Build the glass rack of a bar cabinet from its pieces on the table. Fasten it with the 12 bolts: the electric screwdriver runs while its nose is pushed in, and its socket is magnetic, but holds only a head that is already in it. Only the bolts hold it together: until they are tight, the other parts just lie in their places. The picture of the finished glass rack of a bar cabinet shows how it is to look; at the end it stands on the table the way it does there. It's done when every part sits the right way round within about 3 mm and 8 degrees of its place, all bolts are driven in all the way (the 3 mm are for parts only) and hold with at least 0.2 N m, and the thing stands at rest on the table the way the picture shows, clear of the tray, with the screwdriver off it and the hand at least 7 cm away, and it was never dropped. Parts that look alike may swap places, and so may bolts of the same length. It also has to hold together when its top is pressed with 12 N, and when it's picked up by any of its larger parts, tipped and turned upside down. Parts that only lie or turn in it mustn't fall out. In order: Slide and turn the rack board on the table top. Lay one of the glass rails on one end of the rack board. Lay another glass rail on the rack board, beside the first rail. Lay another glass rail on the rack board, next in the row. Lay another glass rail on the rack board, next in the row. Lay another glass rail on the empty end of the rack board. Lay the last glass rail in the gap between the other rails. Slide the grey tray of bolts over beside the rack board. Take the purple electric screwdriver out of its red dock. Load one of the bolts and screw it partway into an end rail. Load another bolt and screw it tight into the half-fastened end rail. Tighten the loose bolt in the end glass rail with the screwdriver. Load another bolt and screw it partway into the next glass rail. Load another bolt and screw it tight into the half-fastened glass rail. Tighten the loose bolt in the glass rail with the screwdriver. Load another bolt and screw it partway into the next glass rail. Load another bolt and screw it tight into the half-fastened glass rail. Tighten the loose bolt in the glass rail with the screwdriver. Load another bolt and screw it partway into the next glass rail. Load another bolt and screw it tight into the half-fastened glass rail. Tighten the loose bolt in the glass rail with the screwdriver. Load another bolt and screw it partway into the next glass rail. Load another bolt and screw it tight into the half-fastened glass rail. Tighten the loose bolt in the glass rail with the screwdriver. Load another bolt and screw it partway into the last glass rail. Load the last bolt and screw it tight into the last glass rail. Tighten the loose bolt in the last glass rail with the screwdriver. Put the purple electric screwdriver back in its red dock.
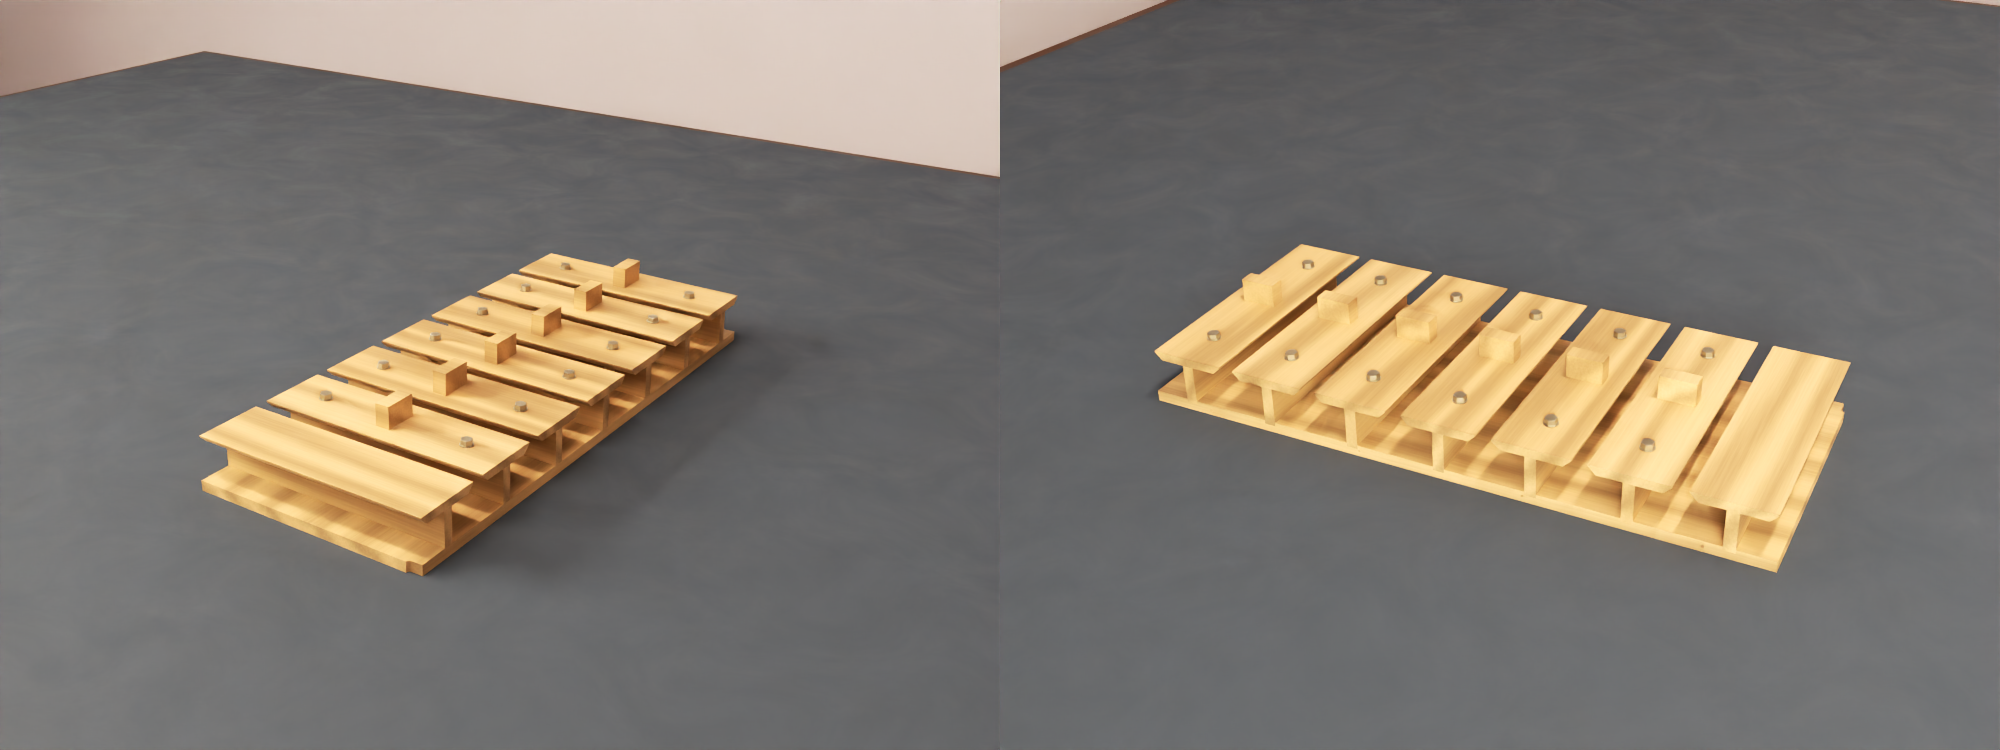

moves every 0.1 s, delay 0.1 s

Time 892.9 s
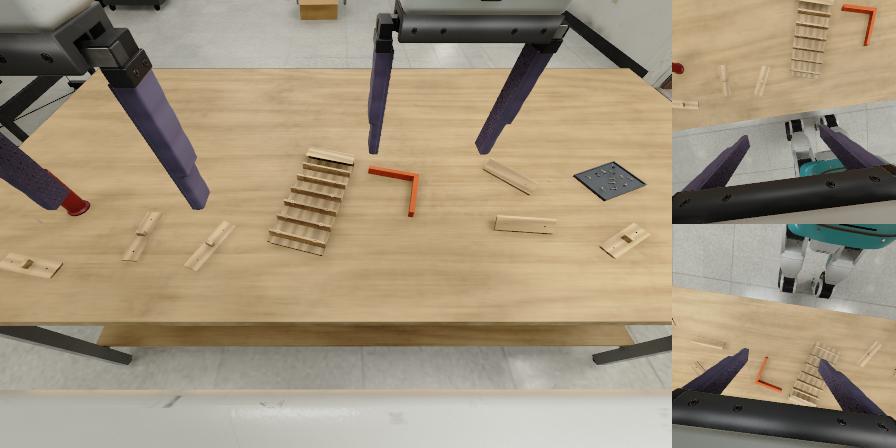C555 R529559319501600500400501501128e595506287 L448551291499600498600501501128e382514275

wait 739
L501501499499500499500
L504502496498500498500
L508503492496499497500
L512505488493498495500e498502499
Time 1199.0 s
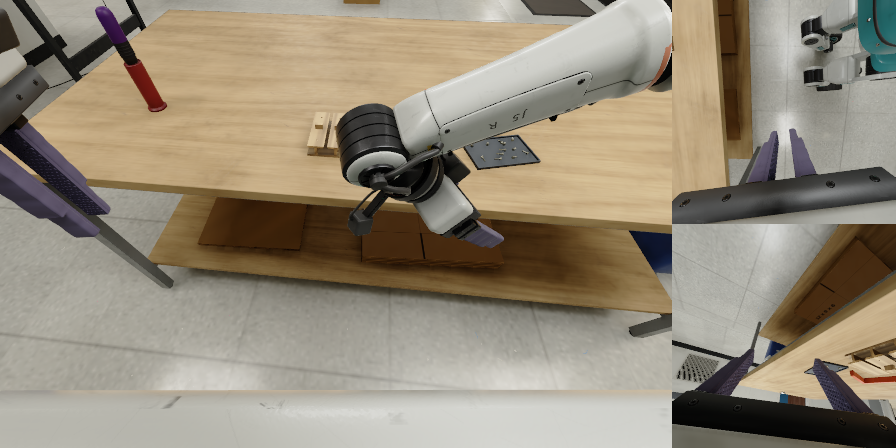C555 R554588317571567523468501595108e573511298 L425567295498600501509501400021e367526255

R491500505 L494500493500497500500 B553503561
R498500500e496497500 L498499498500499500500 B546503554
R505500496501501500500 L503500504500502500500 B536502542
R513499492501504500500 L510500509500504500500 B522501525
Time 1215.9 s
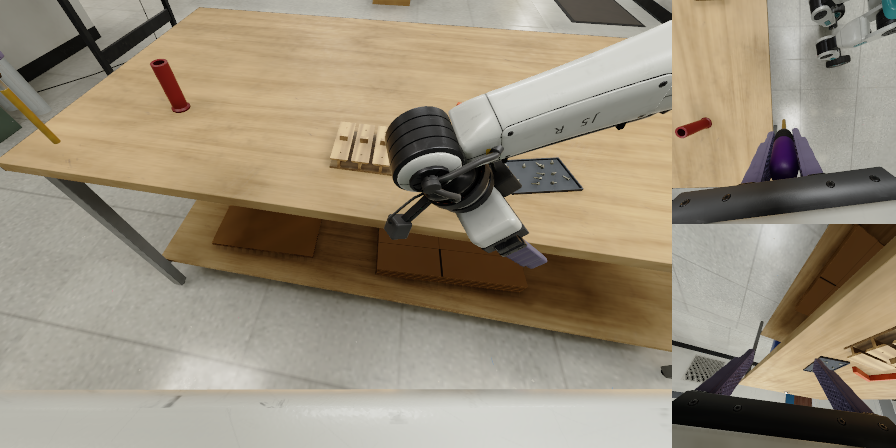C555 R572588305574567510485501599108e591510287 L392541339498600501492500400031e386502271

R500499500 L499499501 B455503447
R490500506500498500500 L487500492501498499500 B467502461
R482500511500496500500 L478500484500495499500 B481501478
R478501515500494500500 L472500478500494499500 B497500490
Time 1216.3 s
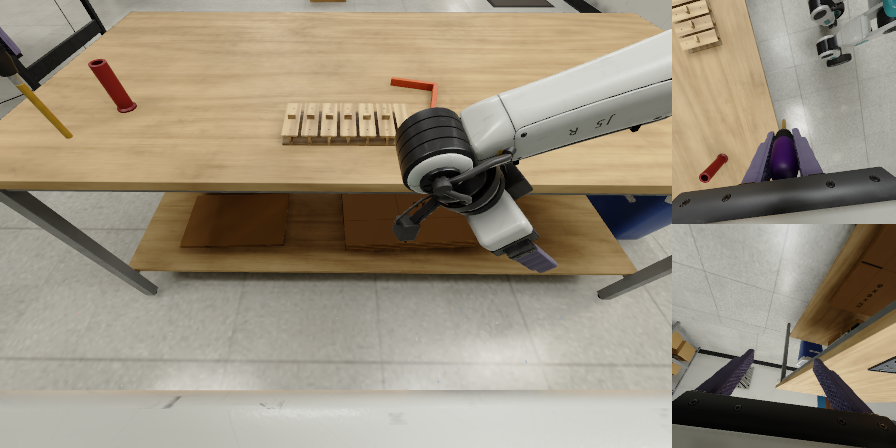C555 R572587306574566511485501599108e588510293 L392541339498600502492502400031e383503271

R482501513499495500500 L477500481499495499500 B514499486
R495501505499499500500 L493500495499498500500 B528499470
R510502495500503500500 L513500514499503501500 B540498453
R518502488500505500500 L524499523499506501500 B549497441
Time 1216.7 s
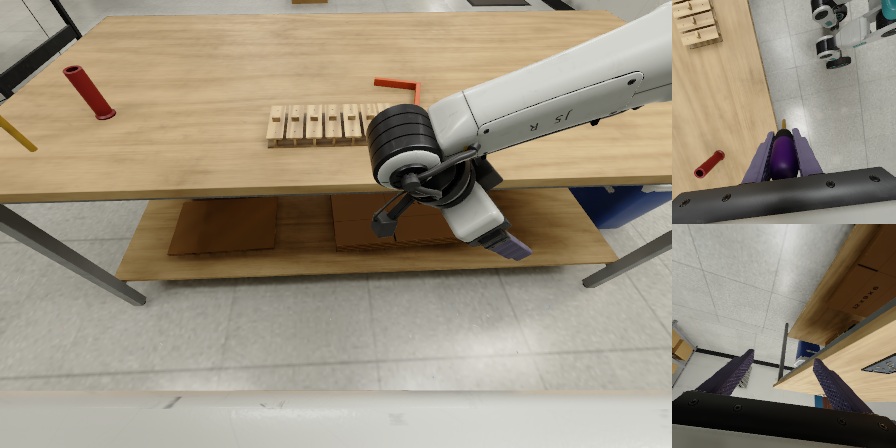C555 R566587310573566515480501598108e583511295 L383541332499600502498502400031e377505264

R517501488500505500500 L524499523499506501500 B554497435
R513500491500504500500 L518500517500504501500 B554497434
R506499495500503500500 L508499507 B550497439
R499499500500500500500 L499498497 B542498449
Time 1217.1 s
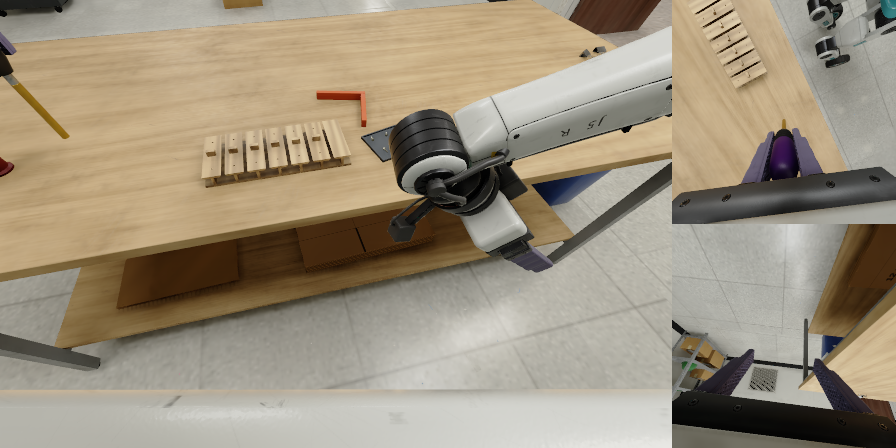C555 R572587304574566510486501599108e590511293 L392541341498600501490500400031e386503278

R492500505500497500500 L489498489501498500500 B530499463
R485499510500495500500 L480498480501495499500 B516499480
R480499513500494500500 L474498473501493499500e480504475 B507499498
R476499515500493500500 L469498468501492500500 B513500517
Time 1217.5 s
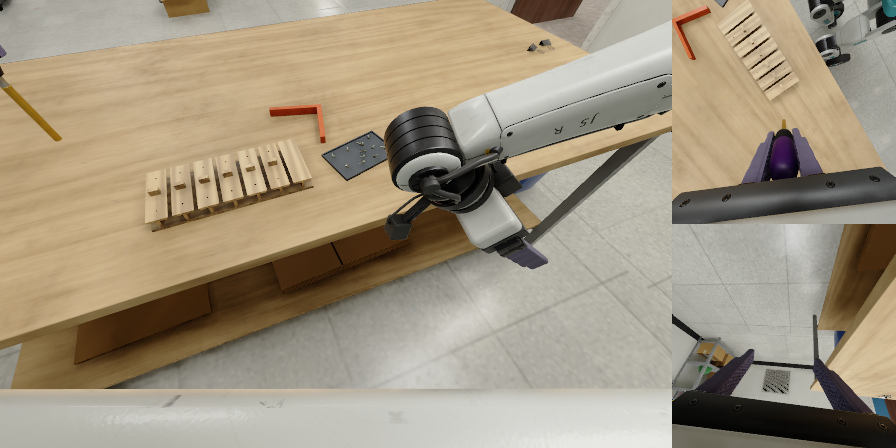C555 R568587308574566513482501598108e583511295 L387541336498600501495501400031e378505265

R472499517500492500500 L467499467500492500500e480505469 B527501534
R472501519500492500500 L469502469499492499500e483502468 B542502548
R476501515500493500500 L475501471498493499500e487500471 B553503559
R481500511500494500500 L481499475499495500500e491499476 B558503564
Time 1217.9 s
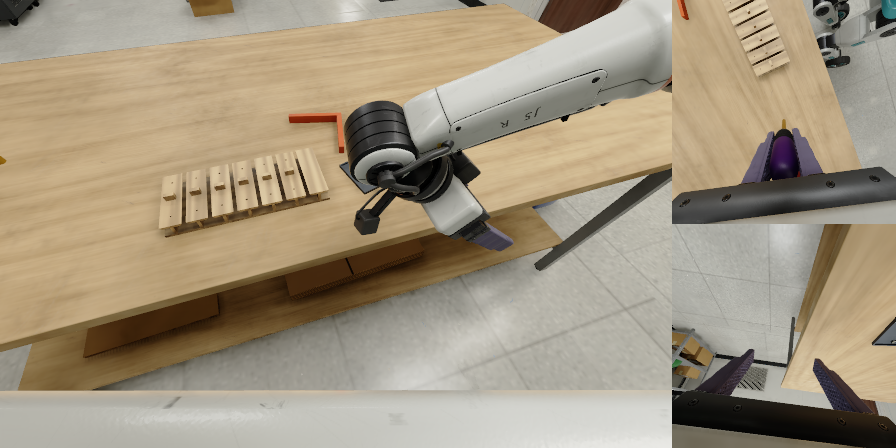C555 R558587315572566520472501596108e576511297 L375541323498600502506502400031e372506255

R487500508500496500500 L487499483499496500500 B557503564
B551503558
R502499498 L502498502500501501500 B541502548
R509500494501502500500 L509498511500503501500 B529501534
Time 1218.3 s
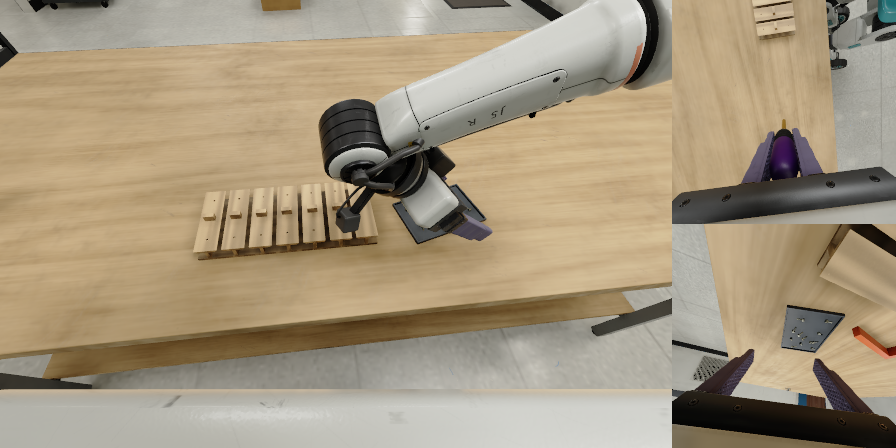C555 R552587318571566524467502594108e571511298 L369541316498600501512501401031e369507248

R517500490501505500500 L517498520500505500500e509497520 B514501517
R522500487500506500500 L523498526500506500500
R521499487500506500500 L522499524500506501500e512498524
R515499491500504500500 L517498517501504501500
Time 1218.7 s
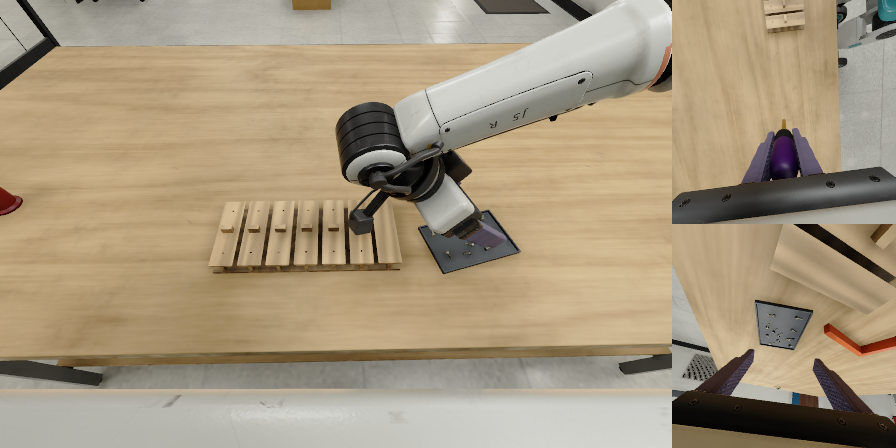C555 R559588314572566519473501596108e578511296 L377541325498600501504501400031e374505258

R507500496500502500500 L508500509501502500500
R502500498
L501499501e500505503
hold
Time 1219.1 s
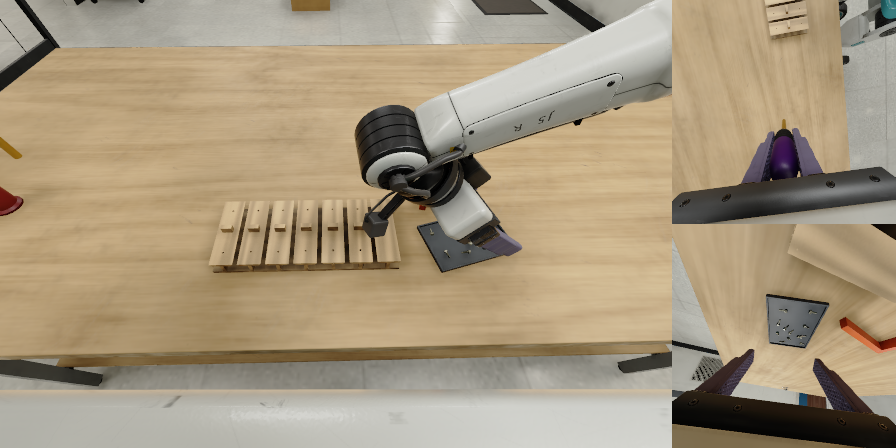C555 R562588312573566517476501597108e580511296 L380541329498600502501502400031e375506261

L500499500
L500498499
hold
hold
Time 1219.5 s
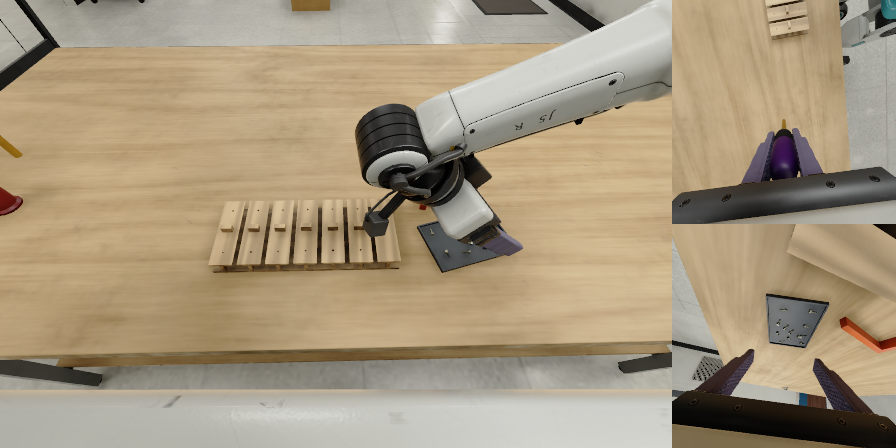C555 R562587312573566517476501597108e580511296 L380541329498600502501502400031e375506261

hold
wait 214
R501501500499499502492 L503500500
R503502499498499505500e512494494 L507500499500499499500
R506504499496497511467e524486487 L515500498499498498500e501495497
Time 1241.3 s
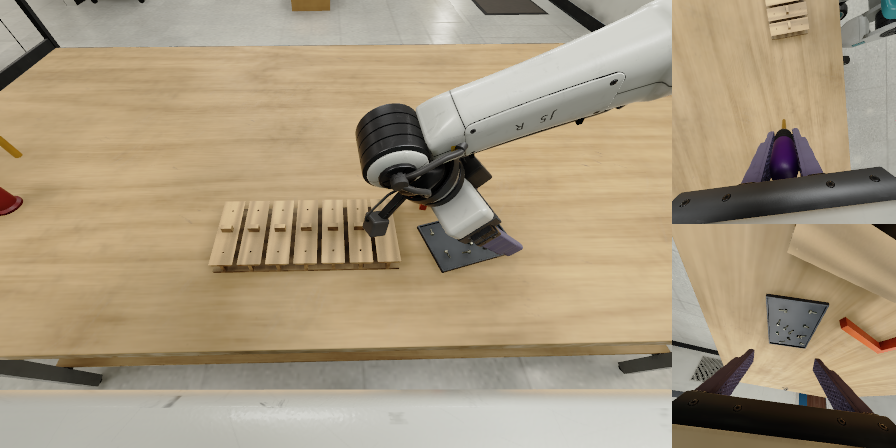C555 R562588312572567517475501597108e581511296 L380541329498600502501502400031e375506261

R507506499493495518500e541483477 L526502496499497497500e501492496
R509508498491494524460 L537503494499496496500
R511510496489492529460 L545505494498495494500
R511508496489492530460 L550505494498494493500e502498503
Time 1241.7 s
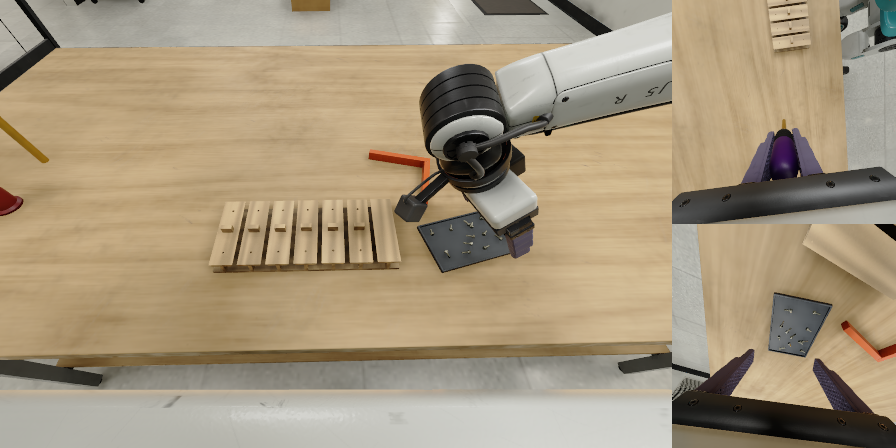C555 R565591311552584514469503595102e598507286 L391543327502600501506500400031e375505260

R510506497490493527460 L553504494498494493500
R507504498492494520460 L552504494498494493500
R505502498494496513468 L551506494498494493500e505498506
R502501499497498507500 L550506494498494493500
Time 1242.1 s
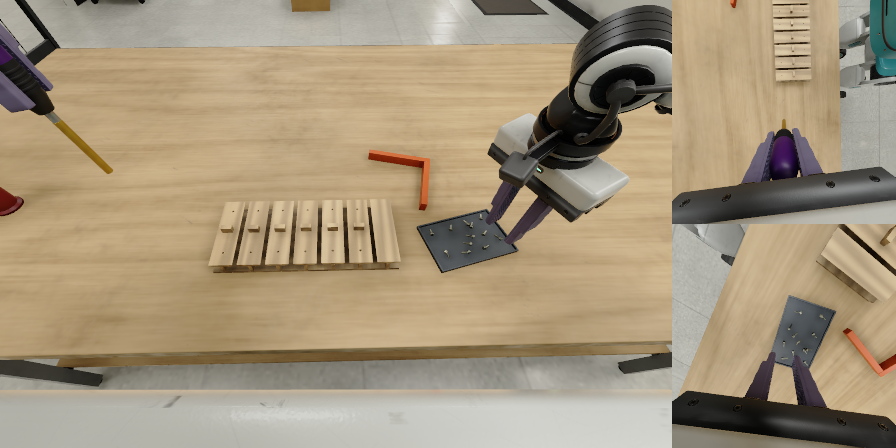C555 R569594310514599504457502590023e621516267 L413545325511599498515497401031e376504262

R501500500 L551504494498494492500
L552504495498494492500e507496508
R500500500500500500500 L552505495498494493500
L553505495498495493500
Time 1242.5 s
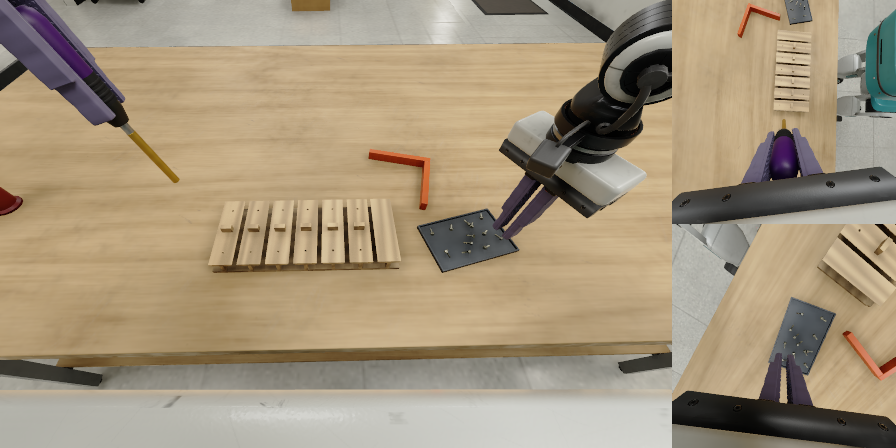C555 R569594310507600502455502589009e624517264 L435548322522598497523491403031e379503265

L553505495499495493500e510496511
L552505494499494493500
L552506494498494493500
L552506495498494493500e514496513
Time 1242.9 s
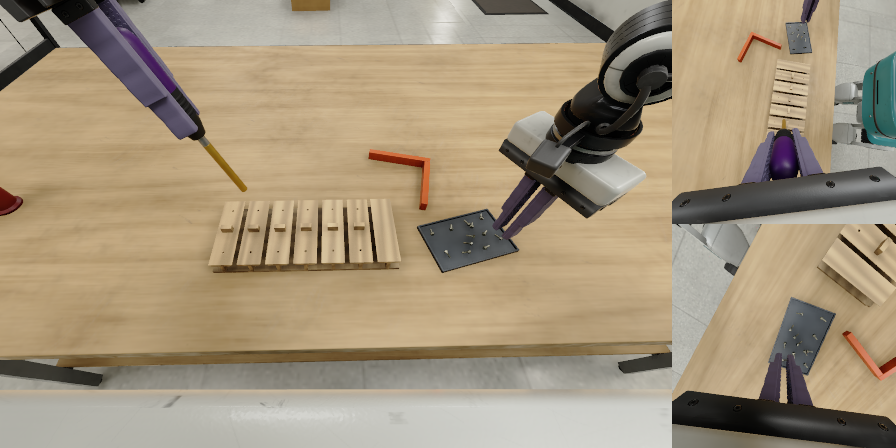C555 R569594310507600502455502589009e624518264 L458550319531595497530487406031e383501270

L552506495498494493500
L552505494499494492500e517495513
L553504494499494492500
L553503495499494493500
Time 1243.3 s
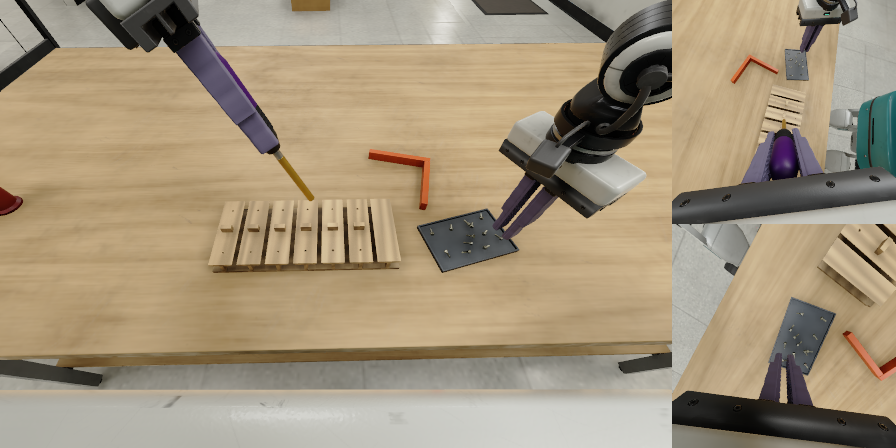C555 R569594310507600502455502589009e624518264 L481553316540591496537480409031e390499276

L553503494498494493500e524494515
L549503495498494493500
L542502496499495494500
L532501498500496495500e517496508
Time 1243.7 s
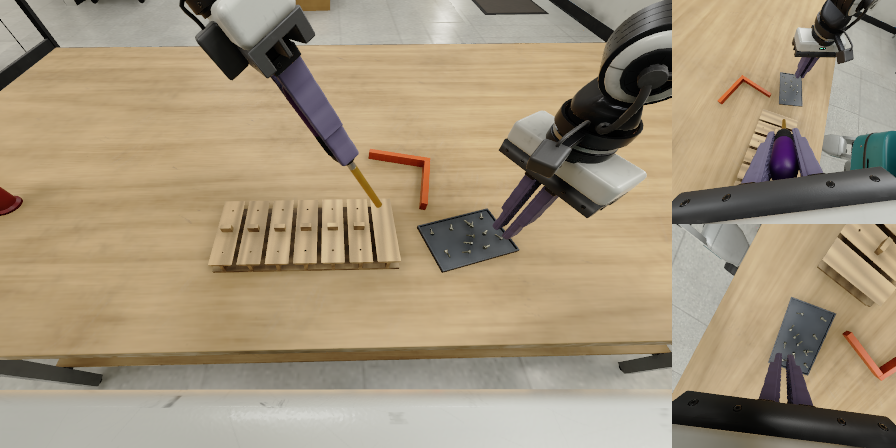C555 R569594310507600502455502589009e624517264 L503555313549587498543474414031e401497282

L522500499500497496500
L512500500
hold
hold
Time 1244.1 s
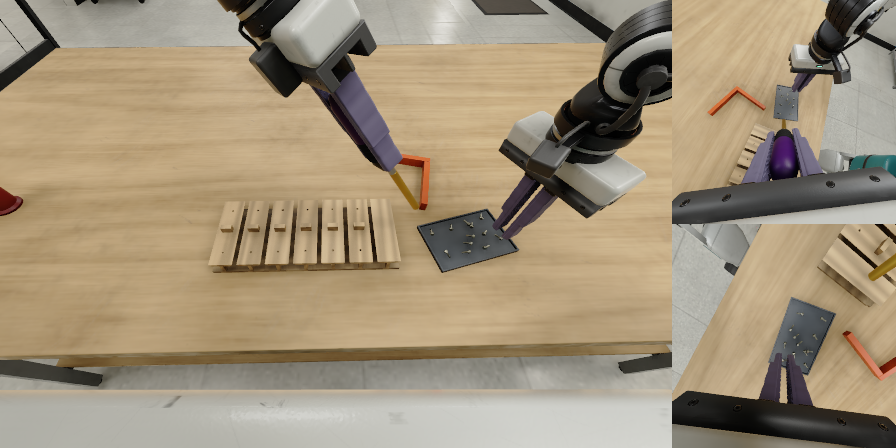C555 R569594310507600502455502589009e624518264 L514556312553585499545471416031e406496285

hold
hold
hold
hold
hold
hold
hold
L500499500
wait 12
R500502499500501500500
R500506499500502500500
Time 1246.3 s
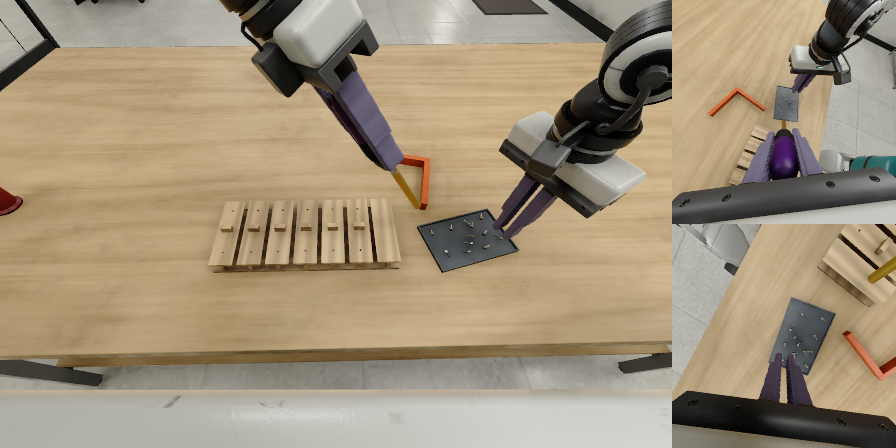C555 R569594310507600502455502589009e624518264 L514556313554584500545471416031e406496285

R499513499500503500500
R498518498500505500500
R499519498500505500500
R499517499500503500500
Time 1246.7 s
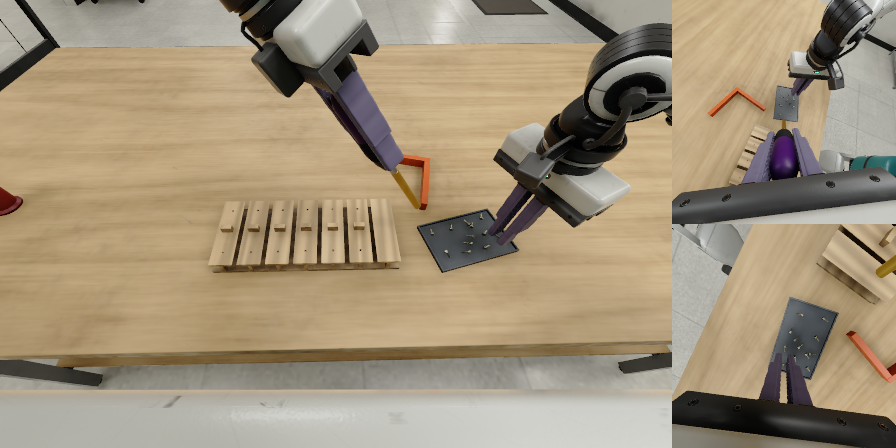C555 R569599309507600501460502592009e624519265 L514556313554584500545471416031e406496285

R500512499
R500507500
R500504500
hold
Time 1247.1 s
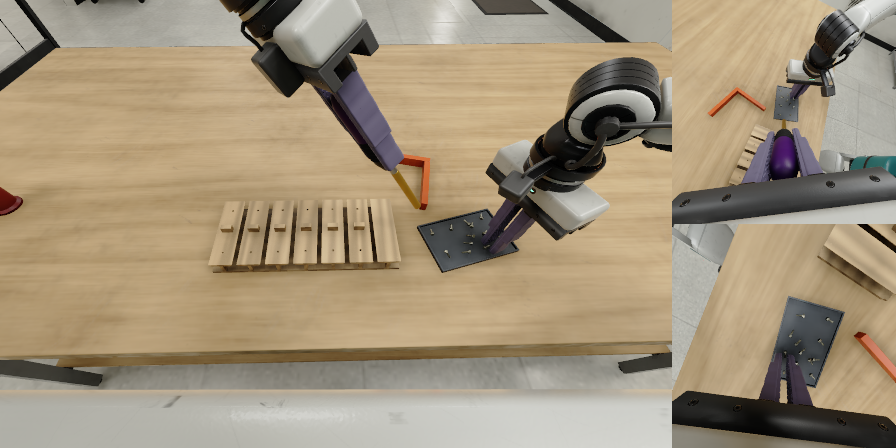C555 R569605309507600501462502593009e623521266 L514556313554584500545471416031e406496285

R500502500500500500496
hold
hold
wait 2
R500502499500500500497
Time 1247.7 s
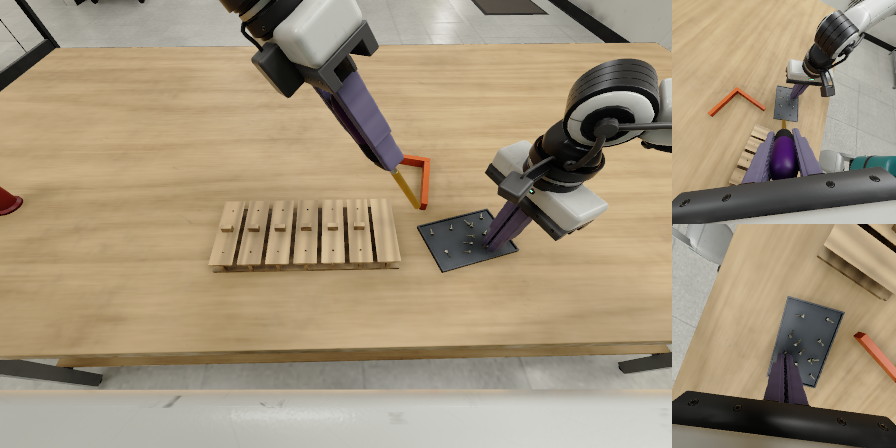C555 R569605309507600501462502593002e623521266 L514556313554584500545471416031e406496285

hold
hold
hold
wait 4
Re505541499
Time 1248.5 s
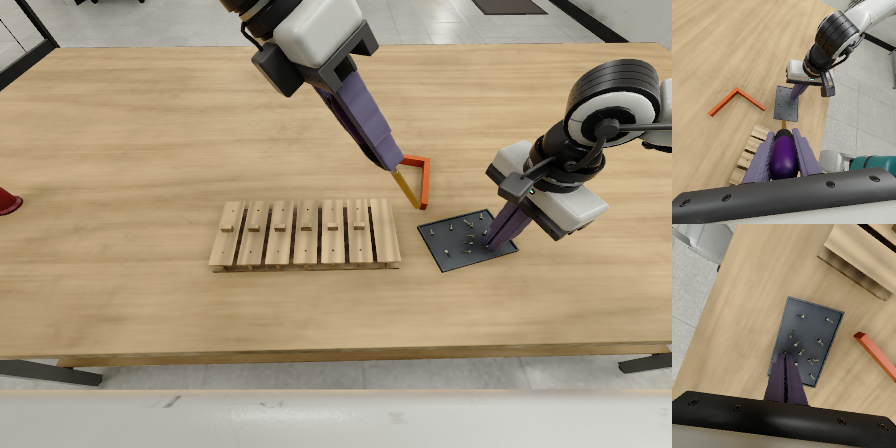C555 R569605309507600502462501593002e623521266 L514556313554584500545471416031e406496285

hold
hold
R502502500
hold
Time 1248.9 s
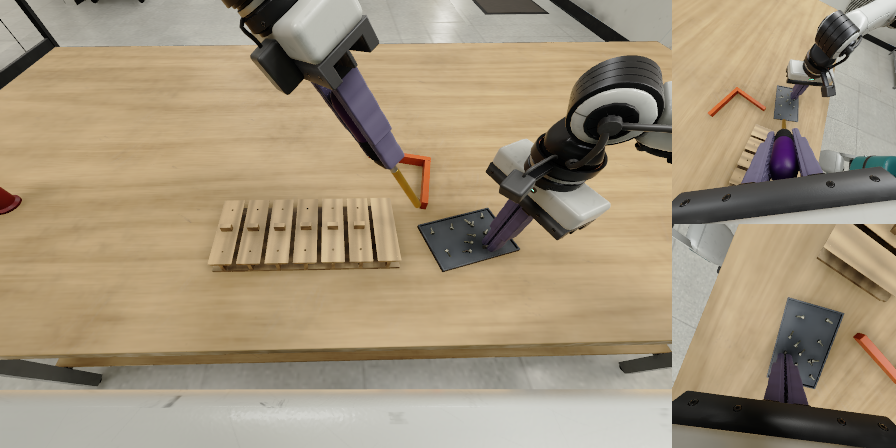C555 R568604309507600501462501593002e625531265 L514556313554584500545471416031e406496285

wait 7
R501501500
R501498500
R501495500500501502500 L502499501
R499492501499504507500 L507500501
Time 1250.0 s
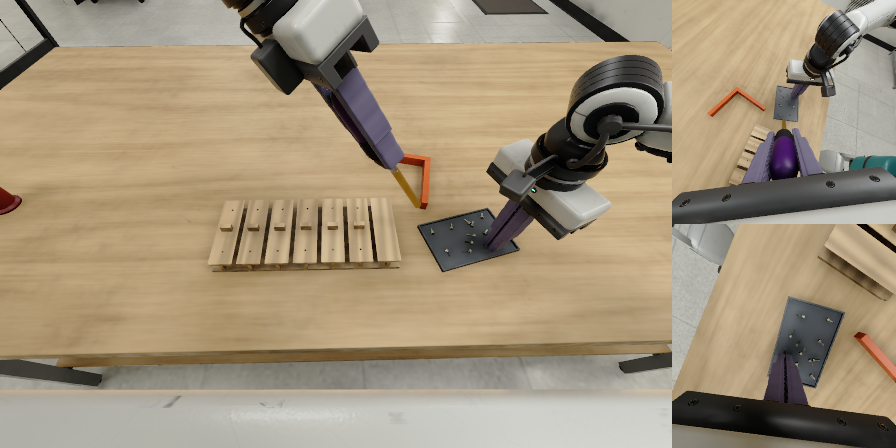C555 R569604309507600501462502593002e625531265 L514556313554584500545471416031e406496285

R497491502497506513500 L515501501e513496505
R496492503496509520500 L526503502
R495494503495512526500 L535505503
R494496503494514530500 L541508503e538498512
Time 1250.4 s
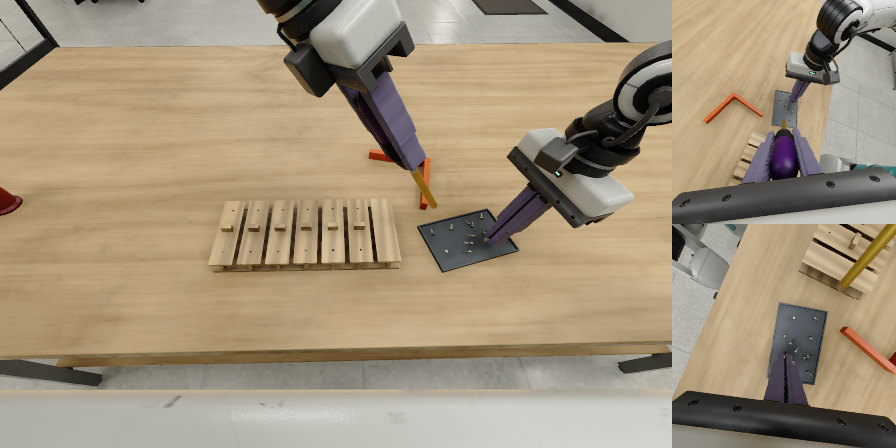C555 R567601310483599497473498596002e629532258 L522557313553585499545471416031e412495288

R493495505494515530500 L541509503
R495495505495513528500 L535510502
R497496505496511523500 L525510502
R498497504497508516500 L514508501
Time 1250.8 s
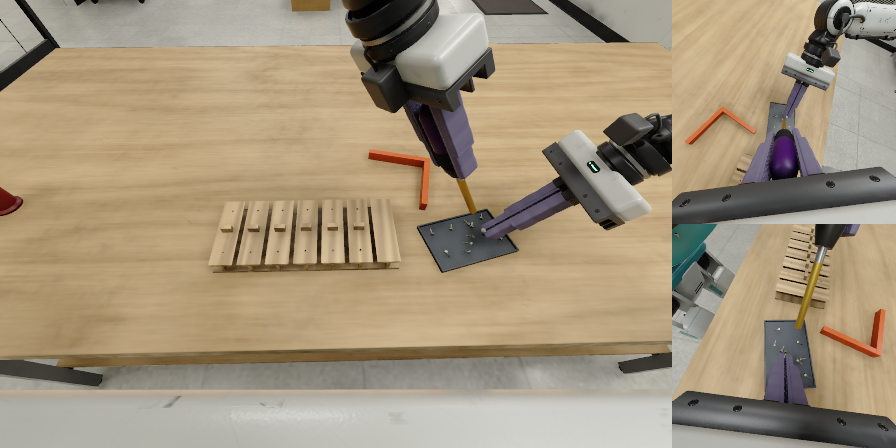C555 R564599311443582497494500600002e633535246 L539562314553585499545471416031e429496292

R498498502498504509500 L506505500
hold
R500500500500501501500
hold
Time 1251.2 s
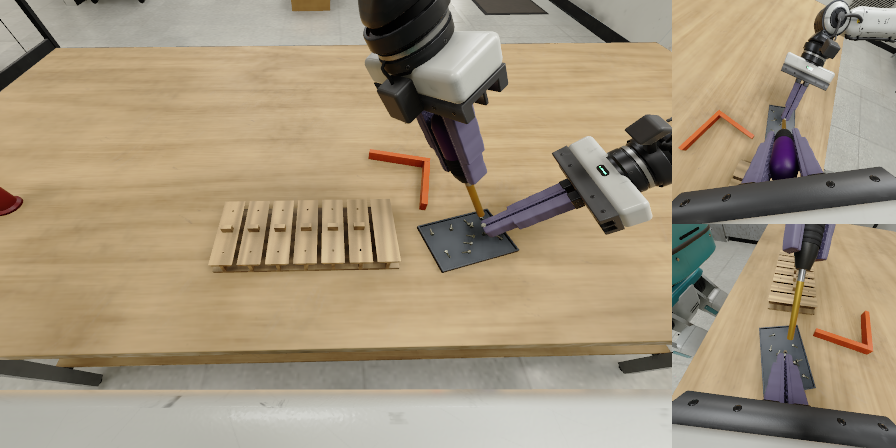C555 R563599312433574499500502600002e634536243 L541564314554584500545471416031e432497294

hold
hold
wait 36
L501501499
L502503499
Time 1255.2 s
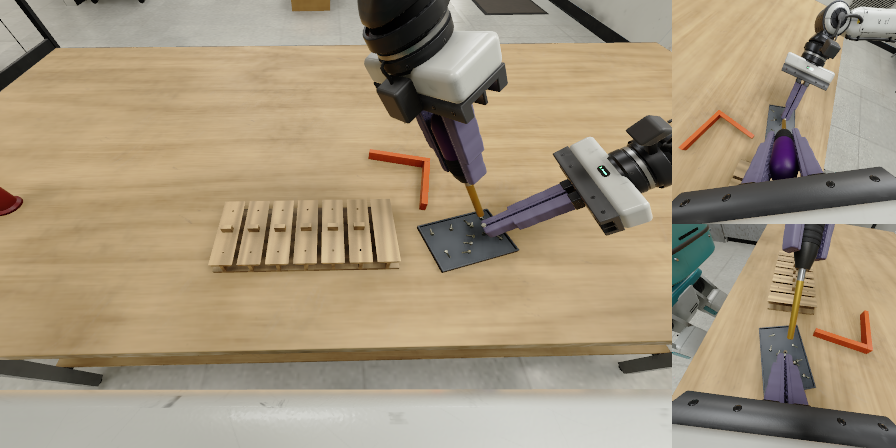C555 R563599312433574499500502600002e634536243 L542564314554584500545471416031e432497294

L504507498
L506509497
L506509497
L505507499
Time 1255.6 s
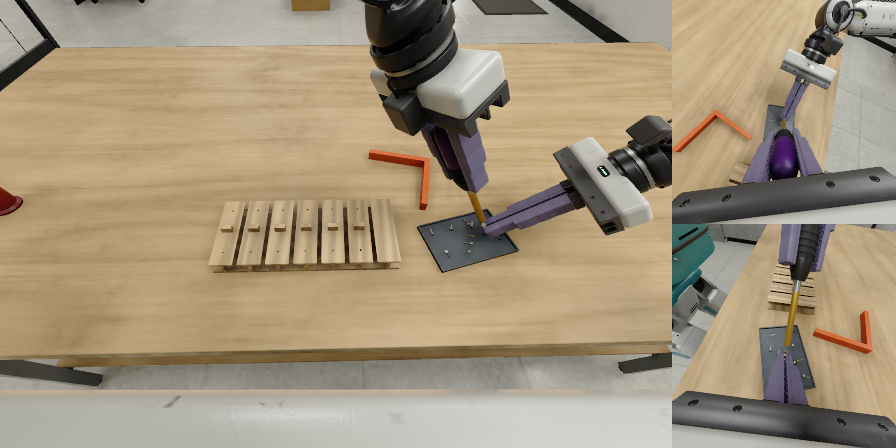C555 R563599312433574499500502600002e634536243 L544568313554584499545471416031e434498294

R500499500 L503505500
L502503500
L501501500505507500500
L500500500510516500500
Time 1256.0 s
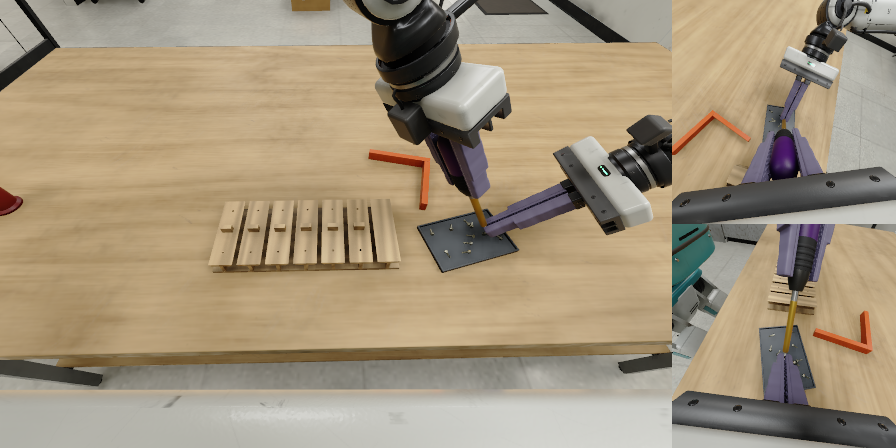C555 R563599312433574499500502600002e634536243 L545570313554584500544472415031e436499295

L500500500513520500500
L500500500514520500500
L500500500514520500500
L500500500514521500500
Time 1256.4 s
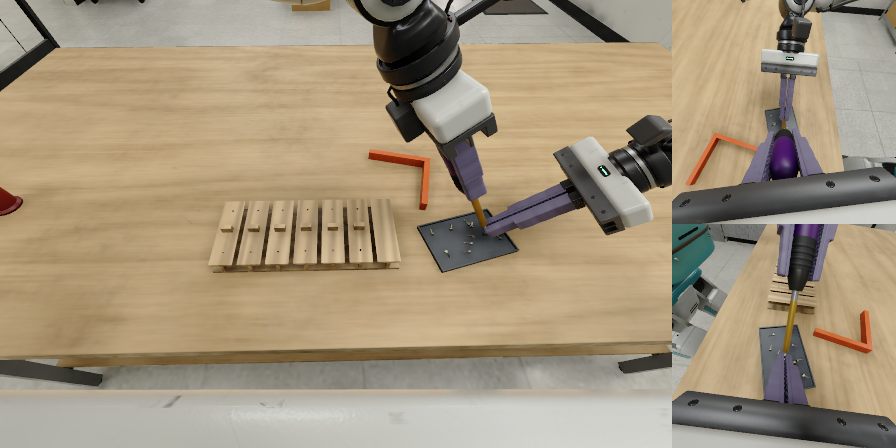C555 R563599312433574499500502600002e634536243 L545570313554584501517490402031e435503296

L500500500513521500500
L500500500513520500500
L500500500514520500500
L500500500514521500500
